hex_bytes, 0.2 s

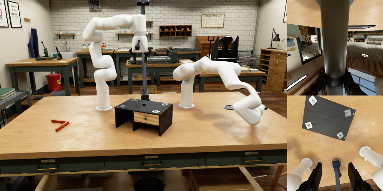R -25 176 1495, -1 100 -2, -99 0 16, 60. L 706 455 1352, 48 0 88, -88 0 48, 35. Camera 585, 0 27 96, 100 1 0

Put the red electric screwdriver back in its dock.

80080080080080080053D8008007FF800800800547
